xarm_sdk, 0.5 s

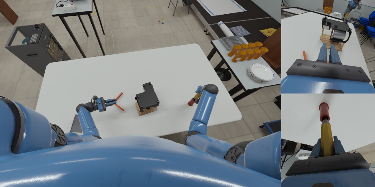R 554 -418 190, 42 -19 -89, 42 91 0, 36. L 426 237 173, 46 -84 -28, -88 -48 0, 14. Base. Camera 95 5 977, 46 4 -89, 9 -100 0
right.set_servo_cartesian([553.5, -418.5, 190.3, 179.9, 27.4, 155.1])
right.set_gripper_position(329)
left.set_servo_cartesian([425.6, 237.3, 173.4, -179.4, -73.7, -62.2])
left.set_gripper_position(123)
base.move(0.0, 0.0, 0.0)

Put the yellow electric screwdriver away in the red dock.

right.set_servo_cartesian([552.2, -418.9, 168.0, 179.9, 27.4, 155.0])
right.set_gripper_position(240)
left.set_servo_cartesian([425.2, 237.7, 173.4, -179.2, -73.8, -62.3])
